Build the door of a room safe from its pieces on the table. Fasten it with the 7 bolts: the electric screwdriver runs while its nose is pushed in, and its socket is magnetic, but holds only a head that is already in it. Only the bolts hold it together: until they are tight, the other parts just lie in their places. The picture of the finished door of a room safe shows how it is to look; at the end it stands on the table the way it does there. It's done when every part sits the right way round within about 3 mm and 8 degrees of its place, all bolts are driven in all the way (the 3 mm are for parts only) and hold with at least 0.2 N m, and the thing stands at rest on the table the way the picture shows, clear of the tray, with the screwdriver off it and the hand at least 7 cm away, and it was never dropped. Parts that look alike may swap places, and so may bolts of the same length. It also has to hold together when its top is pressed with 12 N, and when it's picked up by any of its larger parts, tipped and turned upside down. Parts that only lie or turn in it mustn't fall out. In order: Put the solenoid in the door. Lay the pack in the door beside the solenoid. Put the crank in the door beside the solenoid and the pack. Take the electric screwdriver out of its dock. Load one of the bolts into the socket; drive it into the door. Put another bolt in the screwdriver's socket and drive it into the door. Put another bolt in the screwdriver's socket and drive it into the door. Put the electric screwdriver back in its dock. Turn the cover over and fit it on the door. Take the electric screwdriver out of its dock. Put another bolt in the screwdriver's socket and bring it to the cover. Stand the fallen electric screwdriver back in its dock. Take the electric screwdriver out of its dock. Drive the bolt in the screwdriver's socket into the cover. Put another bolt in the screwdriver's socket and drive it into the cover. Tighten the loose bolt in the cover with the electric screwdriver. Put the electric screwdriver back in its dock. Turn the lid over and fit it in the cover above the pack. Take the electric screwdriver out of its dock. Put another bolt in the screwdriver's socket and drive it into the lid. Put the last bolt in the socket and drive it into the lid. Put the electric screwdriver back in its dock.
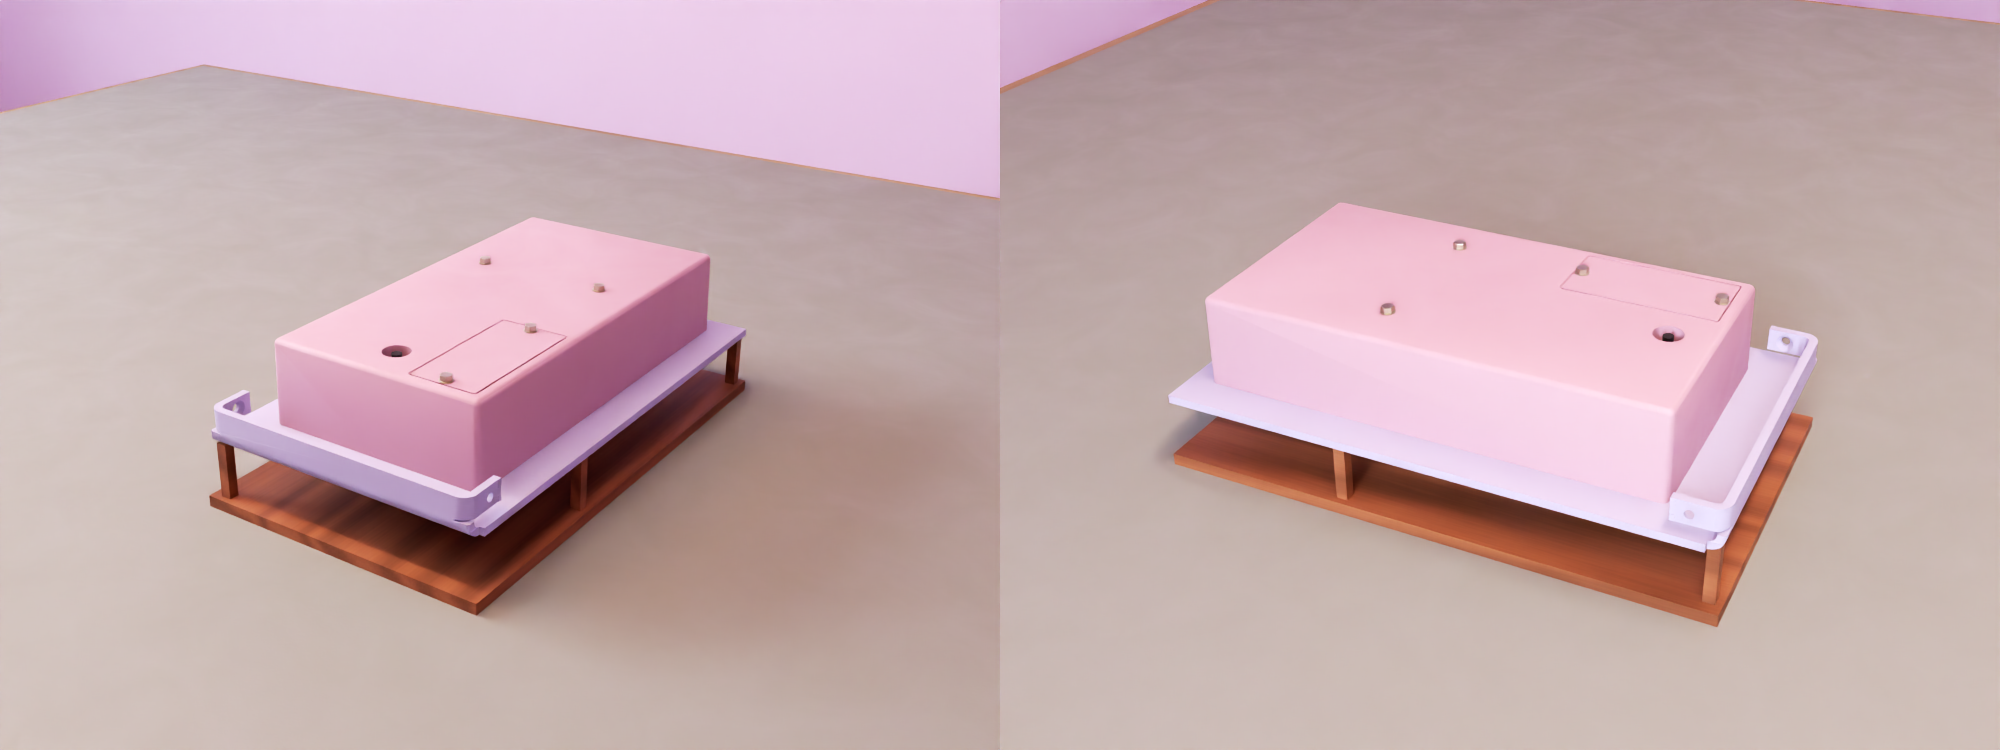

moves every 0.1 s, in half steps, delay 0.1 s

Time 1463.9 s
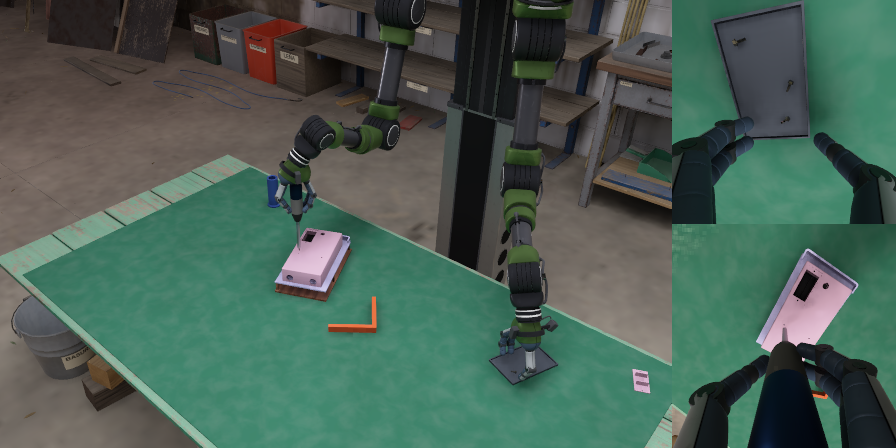C533 R469744644500600500596500529026t500478645i512521646m488521646e534719714 L607796538491599509523511403065t500541645i512459647m488460646e624719634

hold
hold
hold
hold
hold
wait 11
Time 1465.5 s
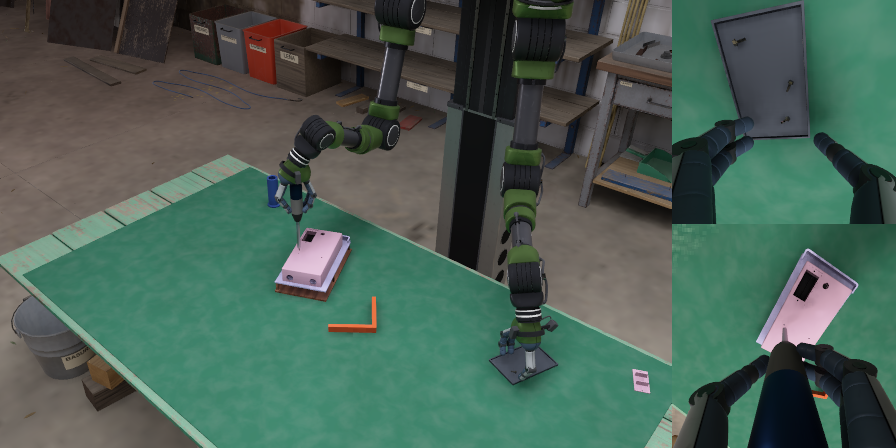C533 R469744644500600500596500529026t500478645i512521646m488521646e534719714 L607796538491599509523511403065t500541645i512459647m488460646e624719634

hold
hold
hold
hold
hold
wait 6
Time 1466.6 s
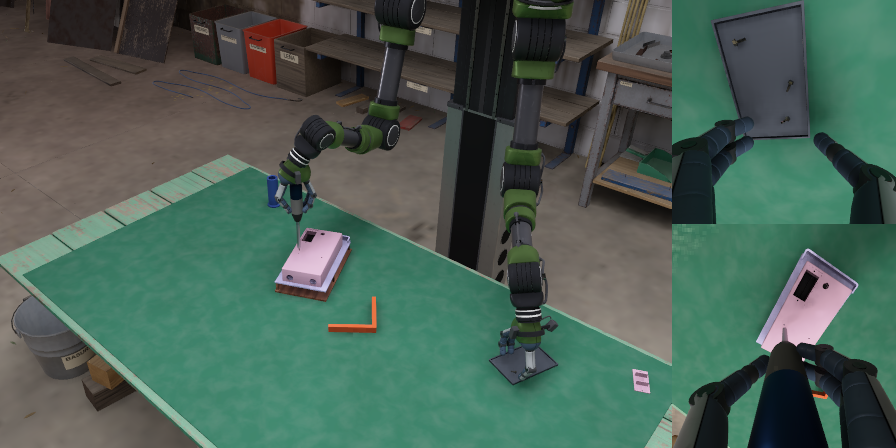C533 R469744644500600500596500529026t500478645i512521646m488521646e534719714 L607796538491599509523511403065t500541645i512459647m488460646e624719634

hold
hold
hold
hold
hold
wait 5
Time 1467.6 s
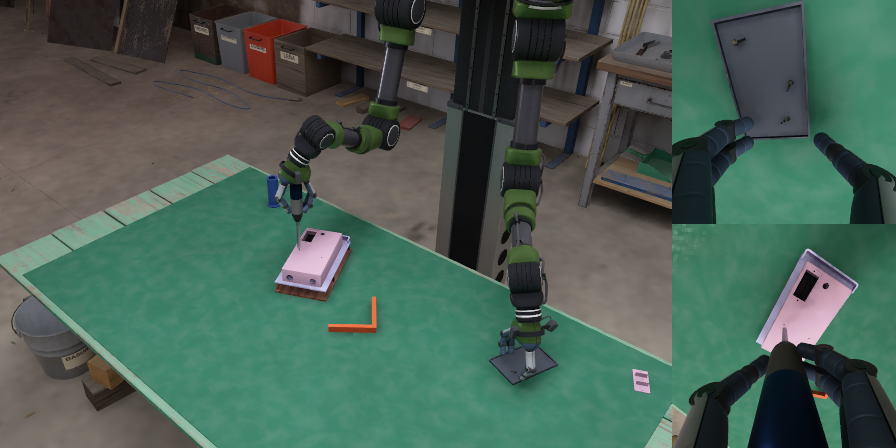C533 R469744644500600500596500529026t500478645i512521646m488521646e534719714 L607796538491599509523511403065t500541645i512459647m488460646e624719634

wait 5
Ri500484495
hold
hold
Ri500484494
hold
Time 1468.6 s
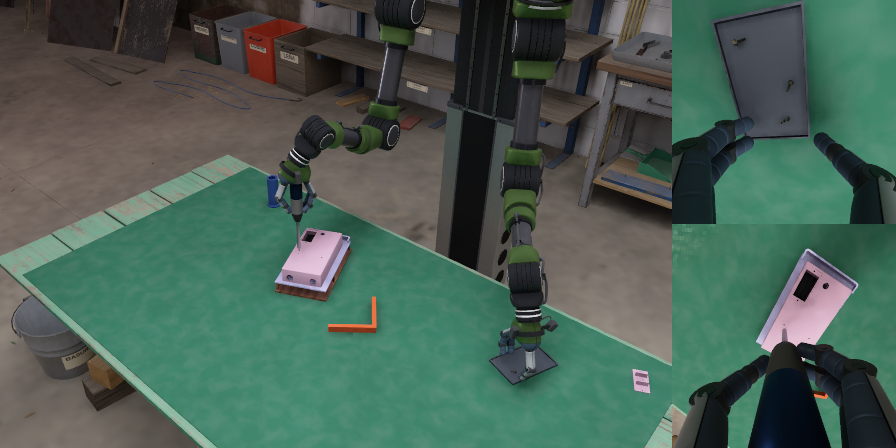C533 R469744644500600500596500529026t500478645i512521646m488521646e534719714 L607796538491599509523511403065t500541645i512459647m488460646e624719634

hold
hold
hold
hold
hold
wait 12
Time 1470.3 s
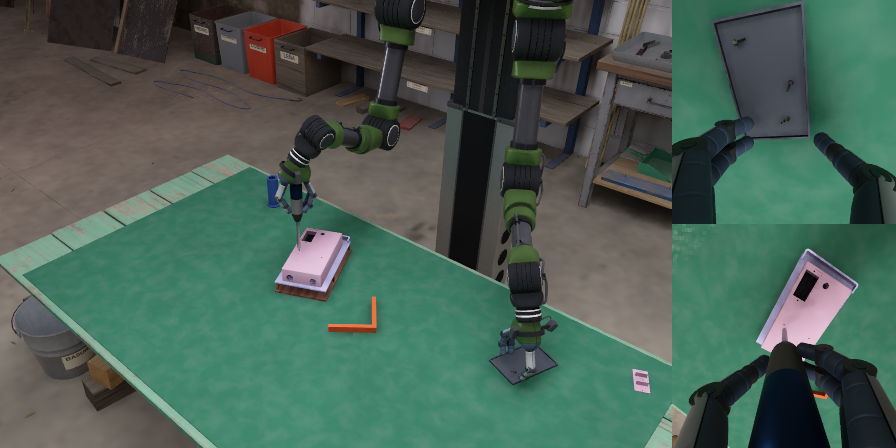C533 R469744644500600500596500529026t500478645i512521646m488521646e534719714 L607796538491599509523511403065t500541645i512459647m488460646e624719634

hold
hold
hold
hold
hold
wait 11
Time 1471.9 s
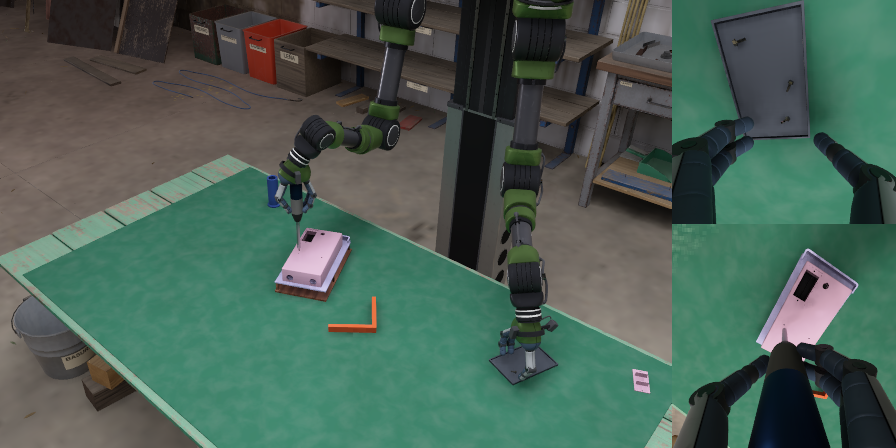C533 R469744644500600500596500529026t500478645i512521646m488521646e534719714 L607796538491599509523511403065t500541645i512459647m488460646e624719634

hold
hold
hold
hold
hold
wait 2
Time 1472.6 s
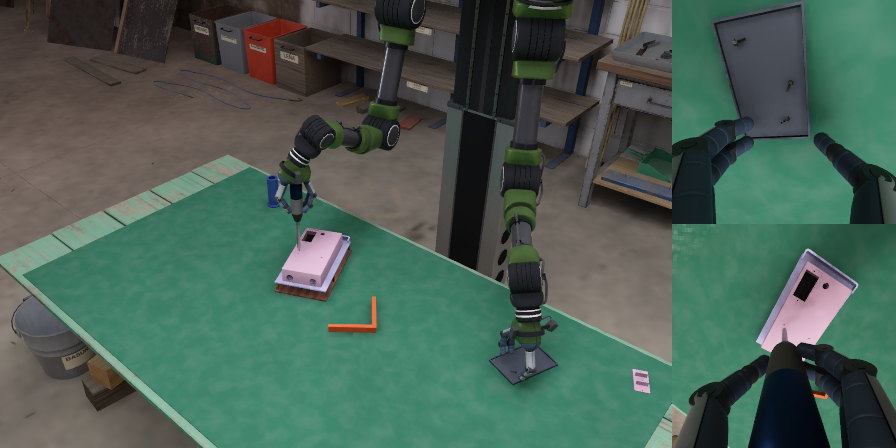C533 R469744644500600500596500529026t500478645i512521646m488521646e534719714 L607796538491599509523511403065t500541645i512459647m488460646e624719634

hold
hold
hold
hold
hold
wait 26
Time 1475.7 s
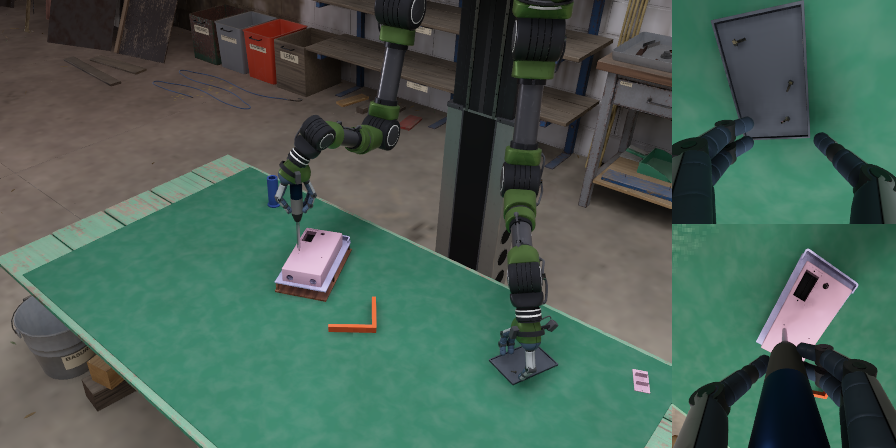C533 R469744644500600500596500529026t500478645i512521646m488521646e534719714 L607796538491599509523511403065t500541645i512459647m488460646e624719634

hold
hold
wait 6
R501498506
R498500510
R498502512
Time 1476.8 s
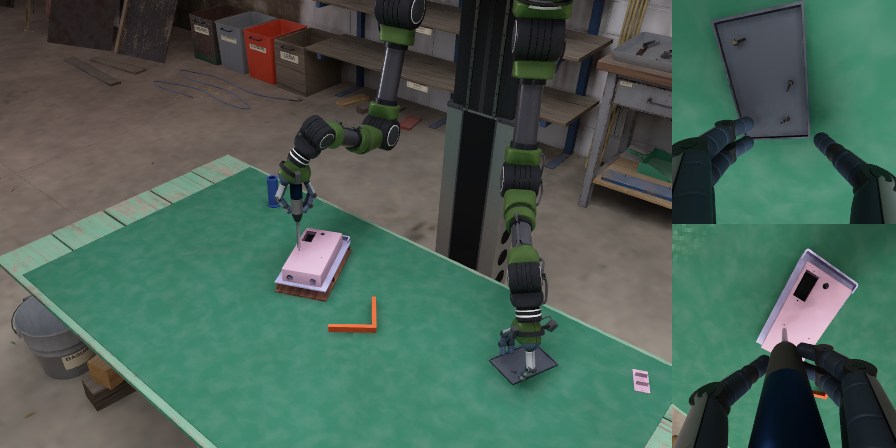C533 R469744644500600500596500529026t500478645i512521646m488521646e535719714 L607796538491599509523511403065t500541645i512459647m488460646e624719634

R498506510
R501506508
R501506506
R501506504
R500506502
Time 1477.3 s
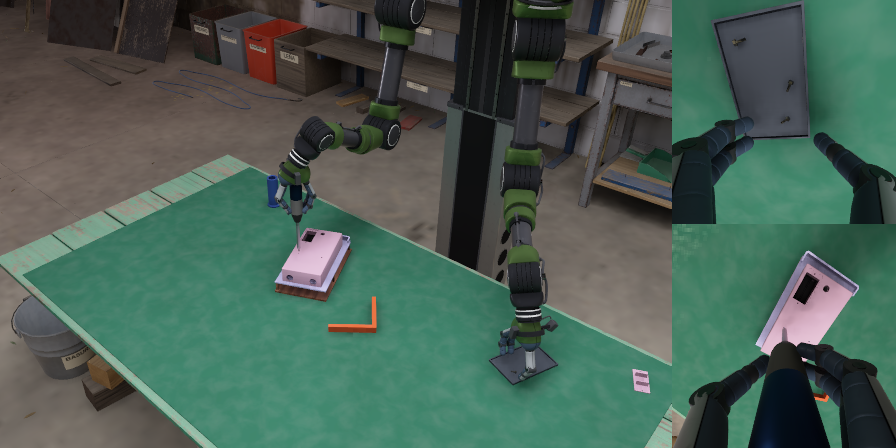C533 R469746645500600500596500529026t500478645i512521646m488521646e535719715 L607796538491599509523511403065t500541645i512459647m488460646e624719634

R500506500
R500504500
R500504502
R502504502
R501504504
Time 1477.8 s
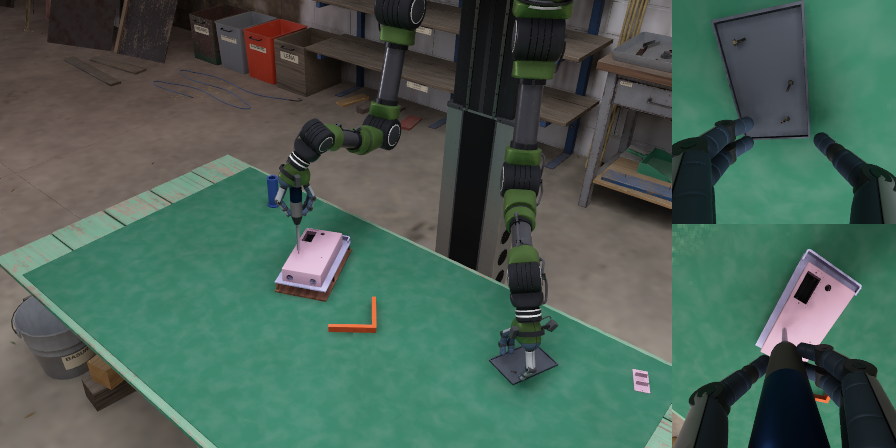C533 R469747645500600500596500529026t500478645i512521646m488521646e535719716 L607796538491599509523511403065t500541645i512459647m488460646e624719634

R501504504
R501504504
R501508504
R500496502
R500496502
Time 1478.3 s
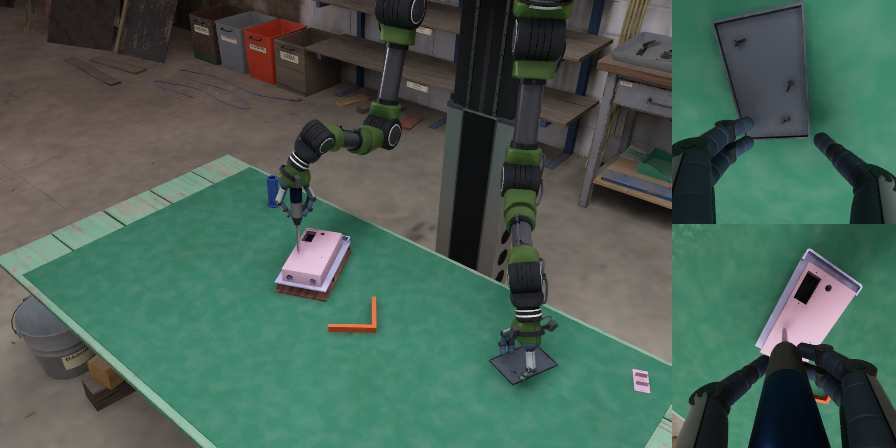C533 R469748645500600500596500529026t500479645i512521646m488521646e536719716 L607796538491599509523511403065t500541645i512459647m488460646e624719634

hold
hold
hold
hold
hold
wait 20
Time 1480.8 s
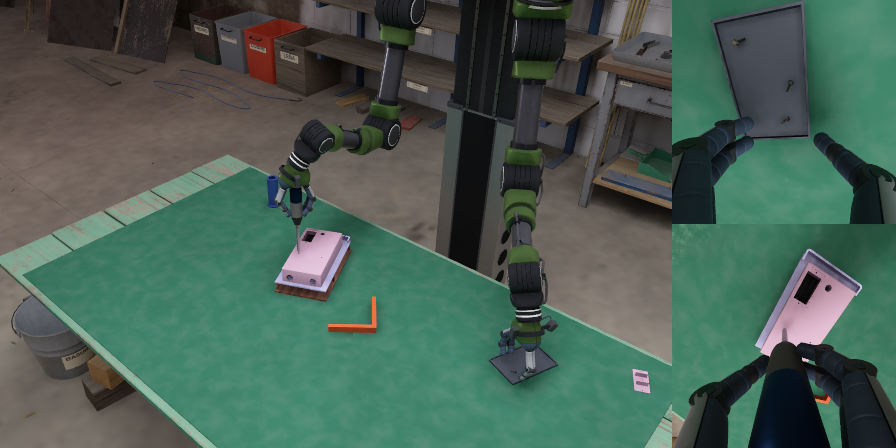C533 R469748645500600500596500529026t500479645i512521646m488521646e535719716 L607796538491599509523511403065t500541645i512459647m488460646e624719634

R502496502
R502494502
R502490502
hold
hold
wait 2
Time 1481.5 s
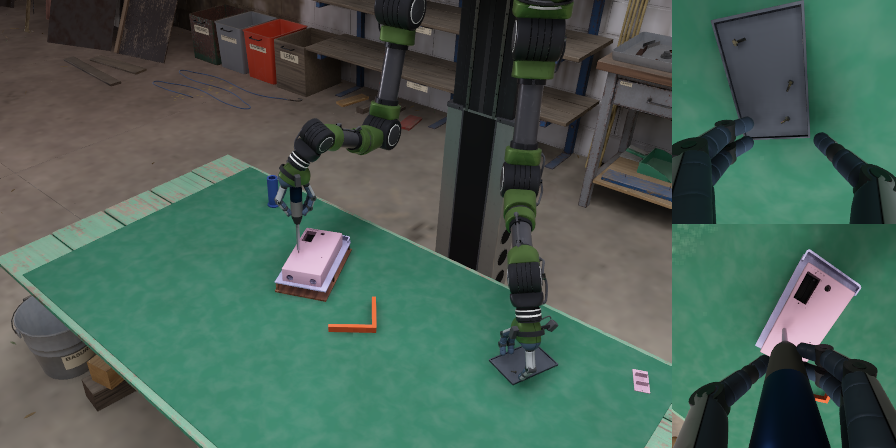C533 R469747645500600500596500529026t500479645i512521646m488521646e535719716 L607796538491599509523511403065t500541645i512459647m488460646e624719634

hold
hold
hold
hold
hold
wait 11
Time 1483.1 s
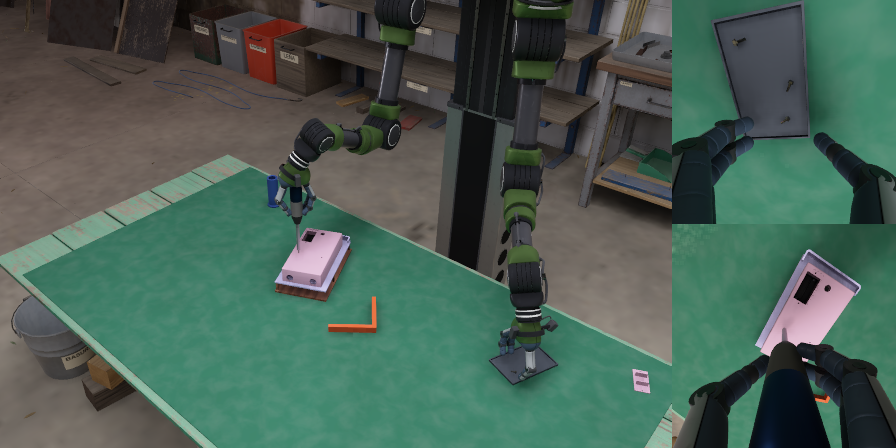C533 R469747645500600500596500529026t500479645i512521646m488521646e535719716 L607796538491599509523511403065t500541645i512459647m488460646e624719634

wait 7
Ri500483494
hold
hold
hold
R501498504
R501500504
R501502504
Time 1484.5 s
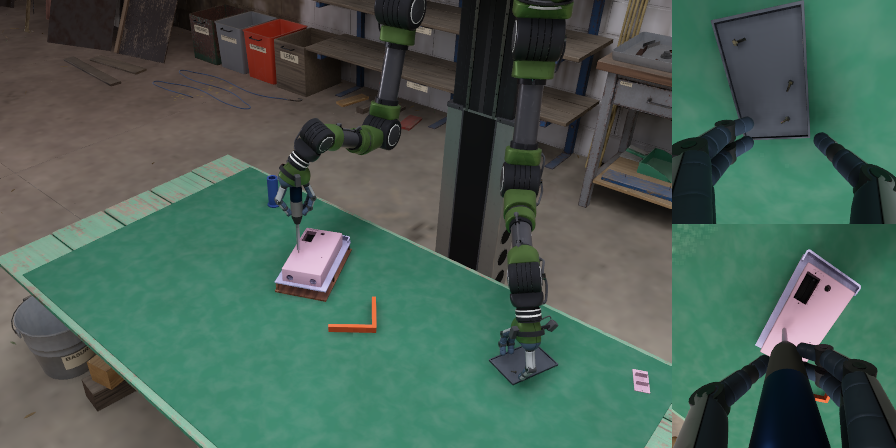C533 R469747645500600500596500529026t500478645i512521646m488521646e535719716 L607796538491599509523511403065t500541645i512459647m488460646e624719634

R502502502
R502504502
R500504502
R500504502
R500504502
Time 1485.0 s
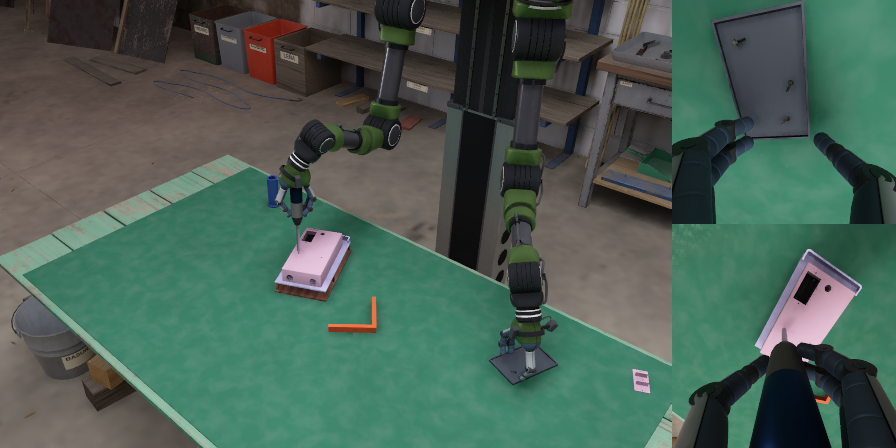C533 R469748645500600500596500529026t500479645i512521646m488521646e536719716 L607796538491599509523511403065t500541645i512459647m488460646e624719634

R500506502
R502508502
R502506502
hold
R502496502
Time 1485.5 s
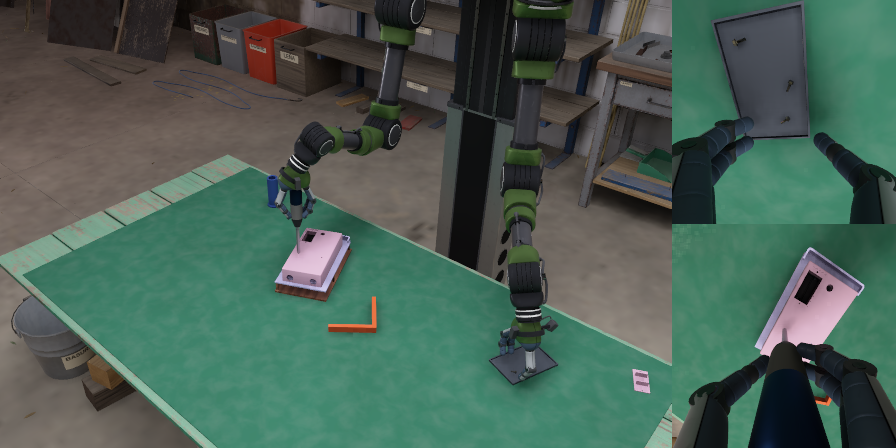C533 R469749645500600500596500529026t500479645i512521646m488521646e536719716 L607796538491599509523511403065t500541645i512459647m488460646e624719634

hold
R500496502
hold
hold
hold
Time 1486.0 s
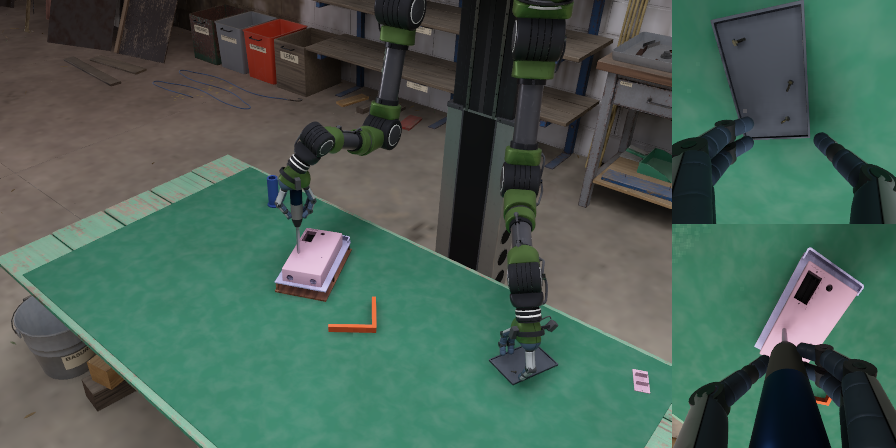C533 R469749645500600500596500529026t500478645i512521646m488521646e536719716 L607796538491599509523511403065t500541645i512459647m488460646e624719634

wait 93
Rt500519493
hold
hold
hold
hold
hold
hold
hold
hold
hold
hold
hold
hold
hold
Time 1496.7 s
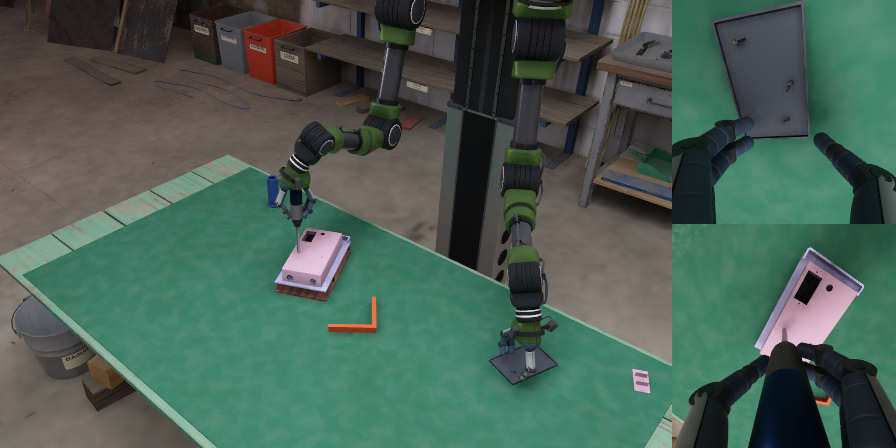C533 R469749645500600500596500529026t500478645i512521646m488521646e536719716 L607796538491599509523511403065t500541645i512459647m488460646e624719634

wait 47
R502498502
R502502502
R502506502
R499508504
R499510504
R499510504
hold
R501508504
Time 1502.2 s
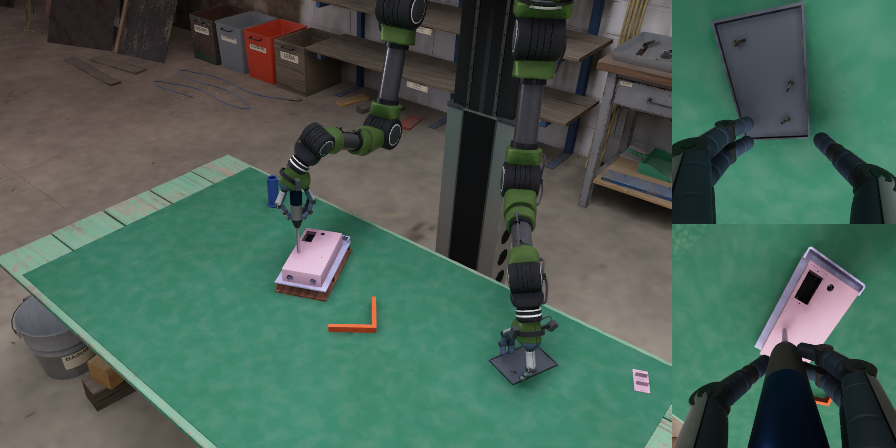C533 R469750645500600500596500529026t500478645i512521646m488521646e536719716 L607796538491599509523511403065t500541645i512459647m488460646e624719633

hold
Rm500484495
hold
hold
hold
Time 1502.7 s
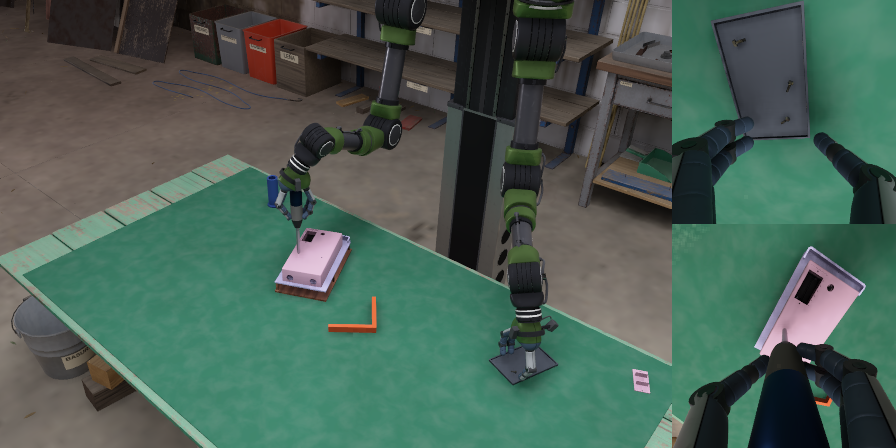C533 R469750645500600500596500529026t500478645i512521646m488521646e536719717 L607796538491599509523511403065t500541645i512459647m488460646e624719633

hold
hold
hold
hold
hold
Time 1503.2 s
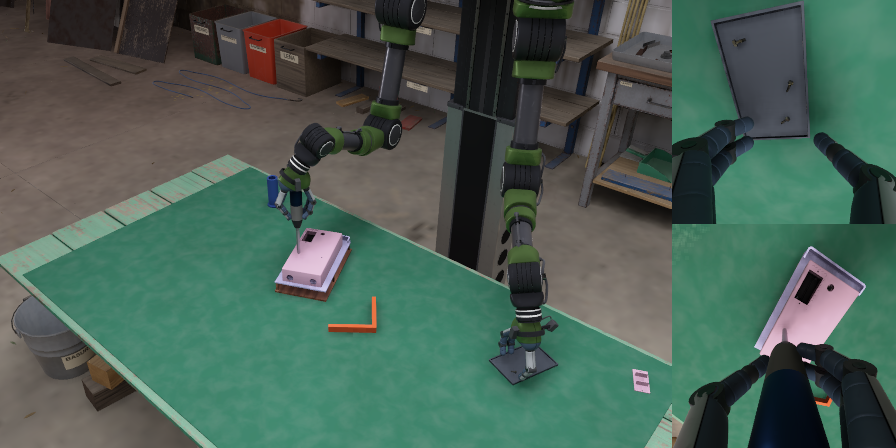C533 R469750645500600500596500529026t500478645i512521646m488521646e536719717 L607796538491599509523511403065t500541645i512459647m488460646e624719633

hold
hold
hold
hold
hold
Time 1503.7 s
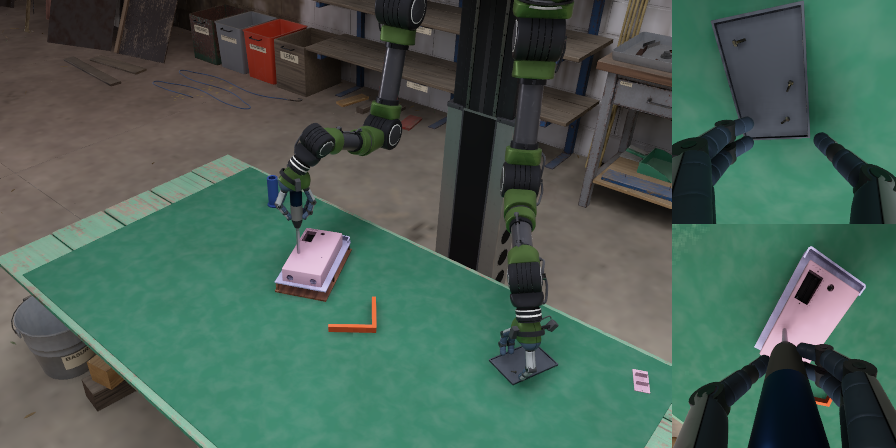C533 R469750645500600500596500529026t500478645i512521646m488521646e536719717 L607796538491599509523511403065t500541645i512459647m488460646e624719634

hold
hold
R502502502
R502500502
R502498502
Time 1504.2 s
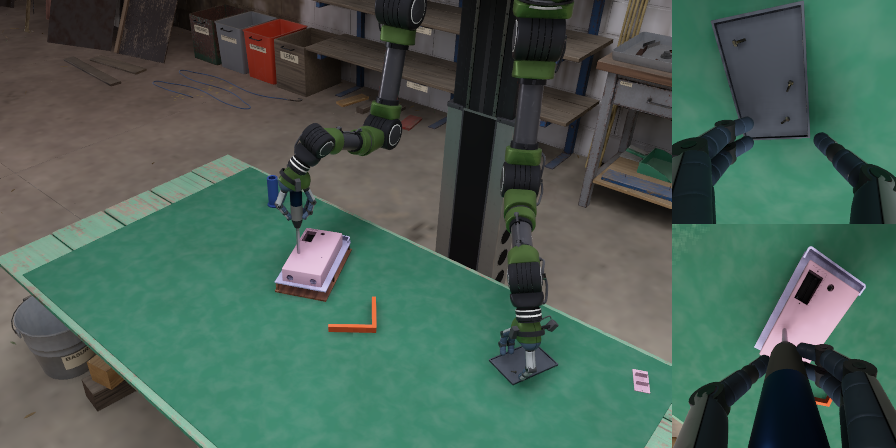C533 R469750645500600500596500529026t500478645i512521646m488521646e536719717 L607796538491599509523511403065t500541645i512459647m488460646e624719634

R502496502
hold
hold
hold
hold
hold
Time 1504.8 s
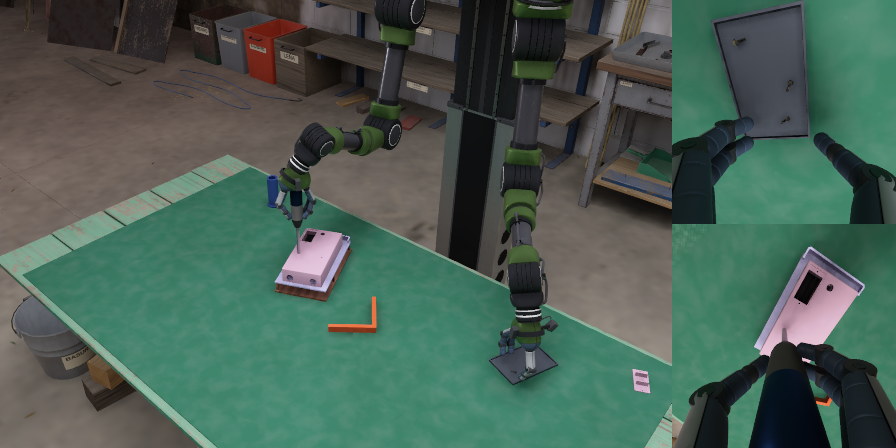C533 R469750645500600500596500529026t500478645i512521646m488521646e536719716 L607796538491599509523511403065t500541645i512459647m488460646e624719634

hold
hold
hold
hold
hold
hold
hold
hold
hold
hold
Rm500483494
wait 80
Lt500506502i500495502m500495502
Lt500513503i500484503m500484503
Lt500525502i500476501m500478502
Lt500524500i500478499m500474499
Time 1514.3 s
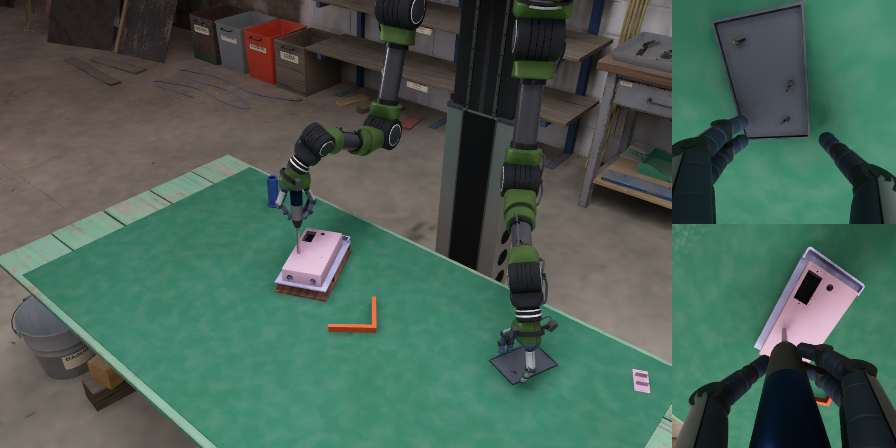C533 R469750645500600500596500529026t500478645i512521646m488521646e536719716 L607796538491599509523511403095t500556648i512444649m488445649e624719634

Li500483497m500481497
Lt500510498i500490498
Lt500505498
hold
hold
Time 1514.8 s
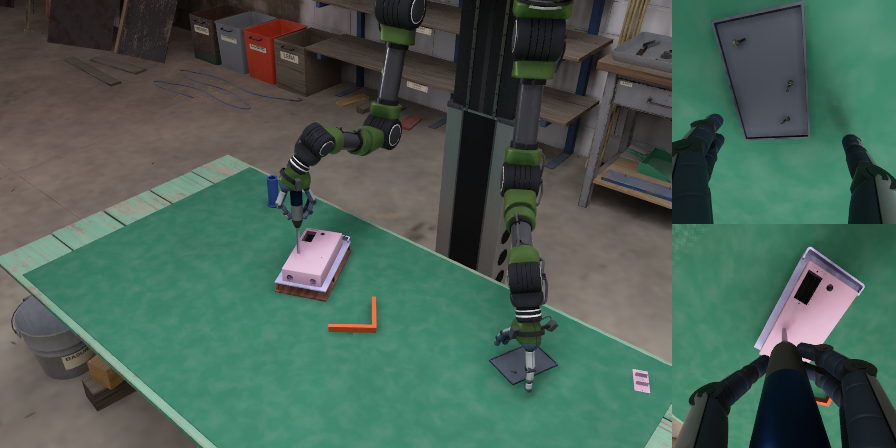C533 R469750645500600500596500529026t500478645i512521646m488521646e536719716 L607796538491599509523511403126t500575645i512426647m488426646e624719634

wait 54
R499498504 Lt500497500i500502500m500503500
R499484504 L499508504t500489500i500511500m500511500
R499466504 L497520506500498500500t500488500i500512500m500512500
R500448502 L497522506t500488500i500511500m500511500
R502438502 Lt500489500i500510500m500511500
R502442502 Lt500488500i500511500m500512500
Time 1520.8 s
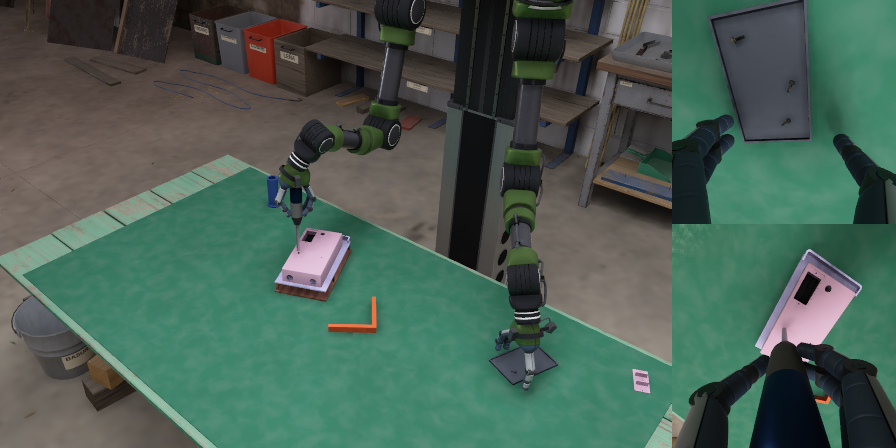C533 R469746646500600500596500529026t500478645i512521646m488521646e535719715 L607798539491599509524511403103t500561646i512440647m488440647e624719633

R502450502 Lt500489500i500511500m500512500
R502464502 Lt500489498i500510500m500512498
L500500502t500489493i500511495m500512493
L499510504t500487487i500511490m500512487
L499524504500498500500t500487486i500513484m500512486
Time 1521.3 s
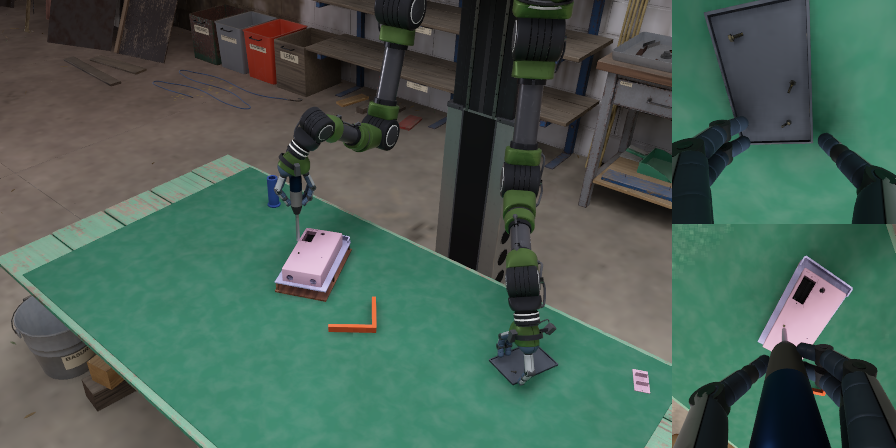C533 R469738646500600500596500529026t500478645i512521646m488521646e534718713 L607799539491599509524511404066t500542641i512458644m488461642e624718633

L499534504t500489491i500511489m500510491
L499536504t500489496i500510494m500510496
L502530502498498500500t500491499i500510498m500511499
L502522502t500487499i500512499m500512500
L502514502t500489500i500513500m500512500
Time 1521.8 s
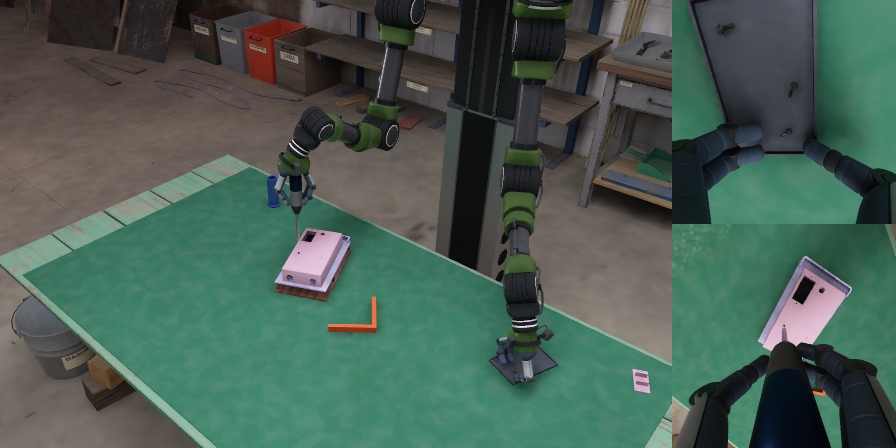C533 R469738645500600500596500529026t500478645i512521646m488521646e534718713 L607805539491599509525511404030t500523629i512476631m488478631e623718631

Lt500499499i500501499m500501499
Lt500495498i500504498m500504498
L501506506502500500500t500491495i500508496m500508496
L501504504t500487494i500511495m500511495
Li500508497
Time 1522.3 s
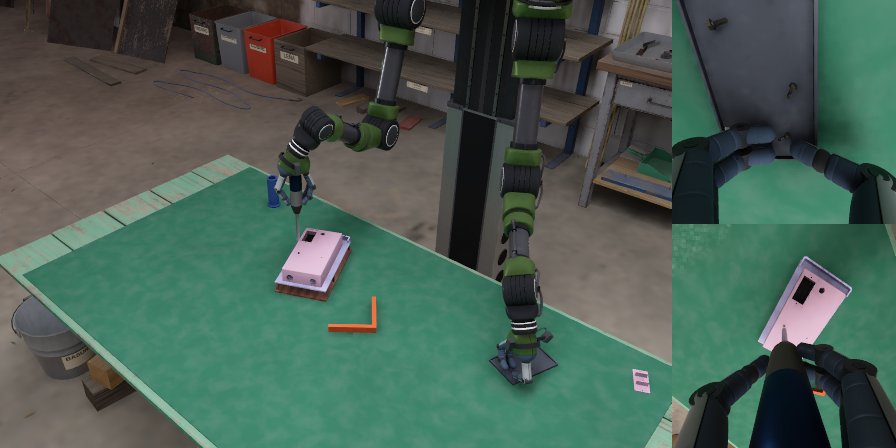C533 R469738646500600500596500529026t500478645i512521646m488521646e534718713 L607807539491599508525510404005t500510625i512487628m488489628e623718631

R502496502 Lt500495499i500505499m500505499
Lt500509507i500496505m500494505
Lt500511508i500495505
Lt500509505i500495503
Lt500506504i500497502
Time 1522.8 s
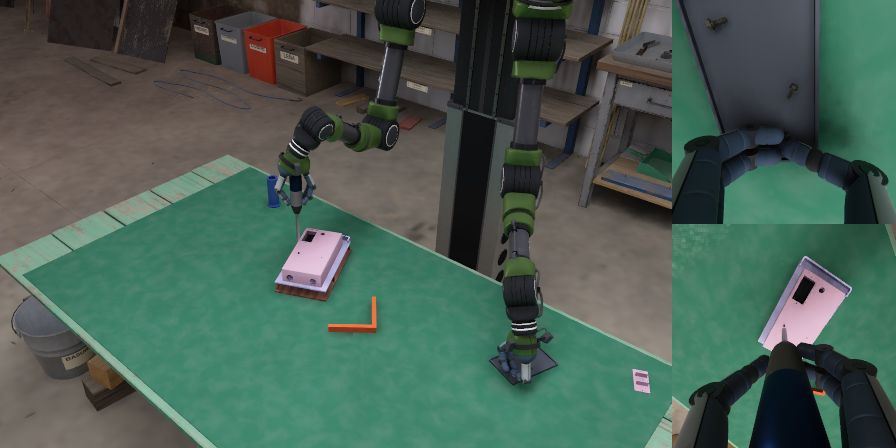C533 R469738646500600500596500529026t500478645i512521646m488521646e534718713 L607806539491599508525510404004t500510627i512489630m488489630e623718631

Lt500505504i500498501
Lt500505504
Lt500506504
hold
Lt500507505i500500499
Lt500508505
hold
Lt500508505
Lt500508505
Lt500509506i500500501
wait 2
Lt500509505
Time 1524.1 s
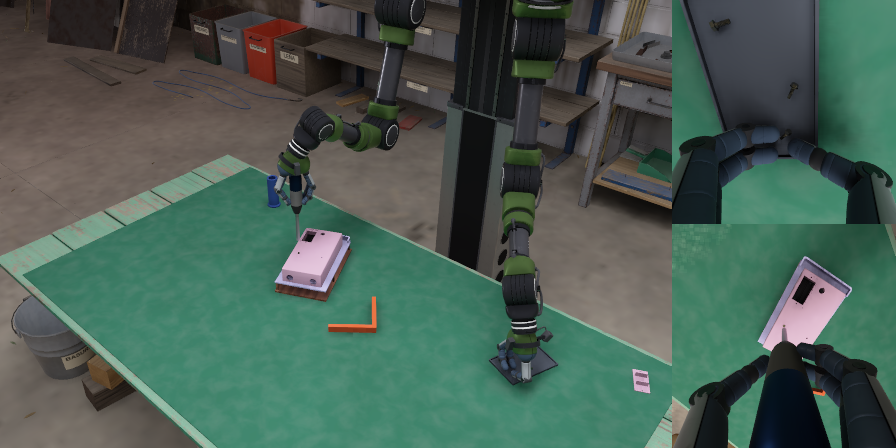C533 R469738646500600500596500529026t500478645i512521646m488521646e534718713 L607805539491599508525510404009t500513629i512487631m488488631e623718631

hold
L502506502t500510505
L502504502
L502502502t500498502i500505500m500505500
Lt500496501
Lt500495500i500506500m500505500
Lt500495500i500506500m500505500
Lt500499499i500501499m500501499
Lt500496498i500504498m500504498
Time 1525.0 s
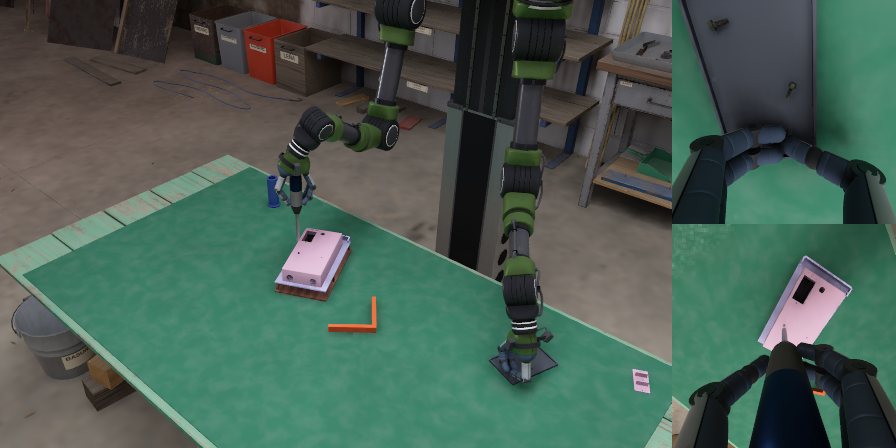C533 R469738645500600500596500529026t500478645i512521646m488521646e534718713 L607806539491599508525510404000t500507629i512494631m488494631e623718631

Lt500492495i500506496m500507496
Lt500490493i500508495m500509495
Lt500492495i500507496
Lm500506497
L500496502
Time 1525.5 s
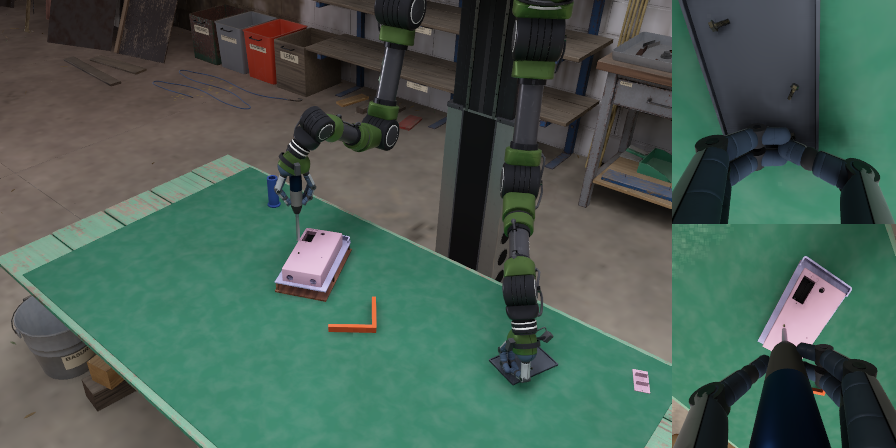C533 R469738645500600500596500529026t500478645i512521646m488521646e534718713 L607806539491599509525511404000t500503627i512497629m488498629e623718631

Lt500493495
L499494504m500506497
Li500507497
L500492502t500492495
L502492502
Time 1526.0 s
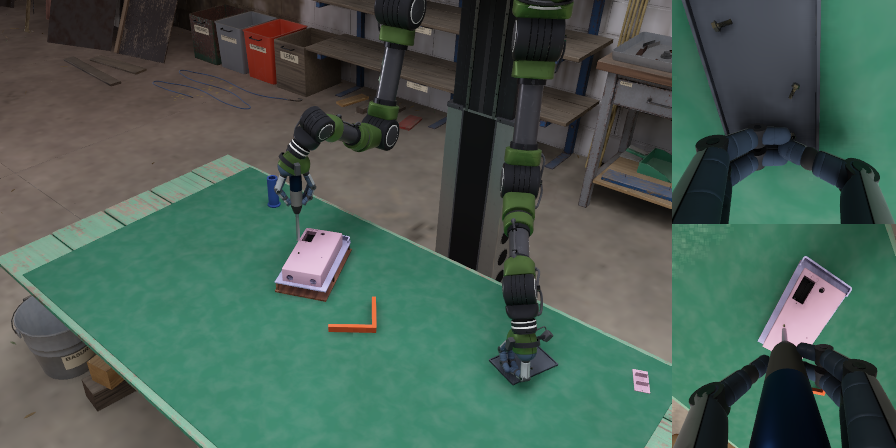C533 R469738645500600500596500529026t500478645i512521646m488521646e534718713 L607805539491599509525511404000t500504627i512498629m488498629e623718631

L502492500t500493496i500505497m500505497
L502494502t500494497m500504498
Lt500495497i500505498
Li500504498
Lt500496498i500503498m500503498
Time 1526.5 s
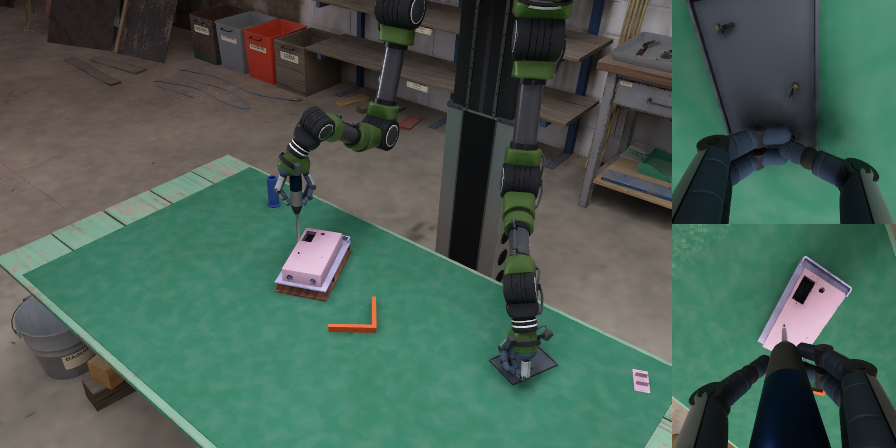C533 R469738645500600500596500529026t500478645i512521646m488521646e534718713 L607804539491599509525511404000t500504628i512498630m488497630e623718632

hold
hold
hold
Lm500503498
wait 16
R502490500 L500494502500498502500i500504498m500504498
R507474495500502498500 L502486502501496504500t500495497
R520462479499502496500 L502480502503492509500
R543464451498504489500 L502480500504486513500t500496498i500503498
R566476426497506483500 L500484502505480517500
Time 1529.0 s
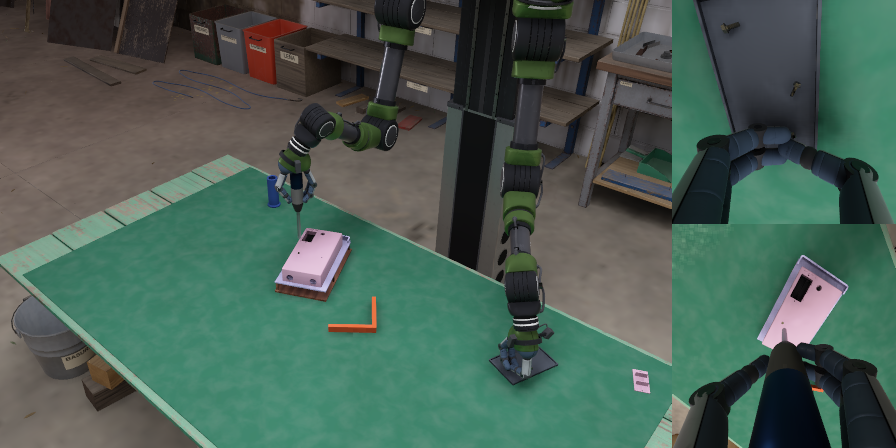C533 R473734641503600500596497528026t500478645i512521646m488521646e532717710 L606802539486599509529513405000t500503628i512497630m488497630e624718632

R580488406496508479500 L500486502507476519500m500503498
R587498400496508477500 L500488502509474520500t500497498
R590506396496510477500 L497488504508474522500
R589510398496508477500 L497488504508474522500
R589514398496510477500 L497488506508474522500
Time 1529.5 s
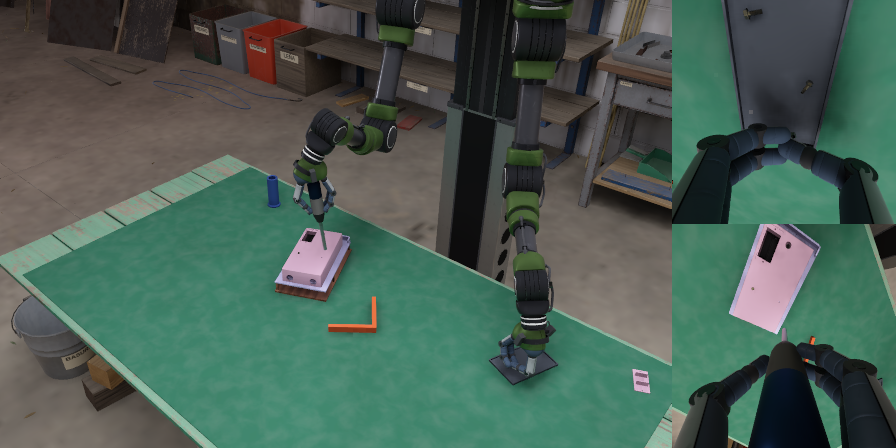C533 R488734623516599497596485522026t500478645i512521646m488521646e531713699 L606800539472595511542522412000t500503628i512497630m488497630e625718632

R591514400494508479500 L495490505509476520500
R591514400494510479500 L495490505509476520500
R591514400494508479500 L495490503509474520500
R589512398494508477500 L495490505509474520500
R587510398494508477500 L495490505509474520500
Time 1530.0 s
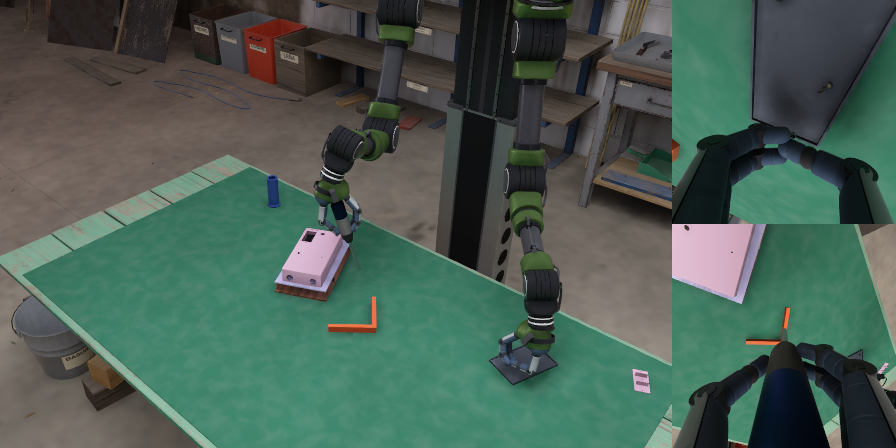C533 R508738600532594492594470517026t500478645i512521646m488521646e533708687 L604798540456589510553535423000t500503628i512497630m488497630e626718631

R587510398494510477500 L495490507509474520500
R587510398494510477500 L497490508509474518500
R589512398496510477500 L495490507511474518500
R589514398496508477500 L495492507511474518500
R587516400494508477500 L495492507511474518500
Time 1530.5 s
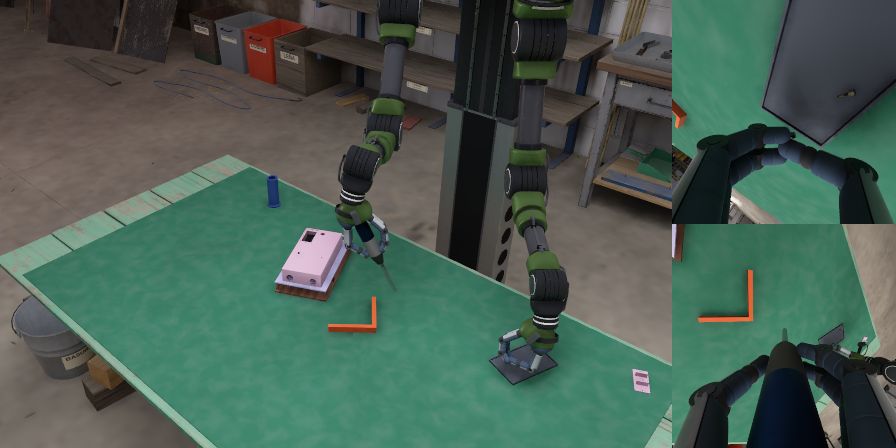C533 R524741582544589488589457513026t500478645i512521646m488521646e535699674 L603797541445583507560545434000t500503628i512497630m488497630e627718632

R587516402494508479500 L495492507511474518500
R584518403494510479500 L495490507511474518500
R581518409493510481500 L495490507511474518500
R569516421495508483500 L494490509511474518500
R555516441494506487500 L492492509511474518500
